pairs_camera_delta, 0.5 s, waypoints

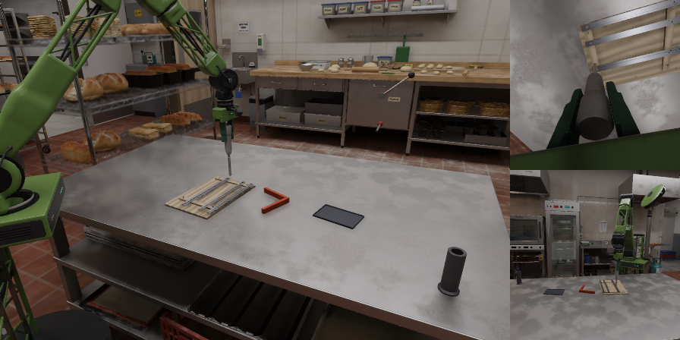R -111 -121 1381, 4 93 38, -53 34 -78, 34. Base. Camera 601, -3 -93 -38

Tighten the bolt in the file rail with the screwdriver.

position x=-25 y=-6 z=+15 rotation rx=+0.0 ry=+0.7 rz=+0.8 grip=-25 | base forward=+0 left=+0 turn_left=+0.0
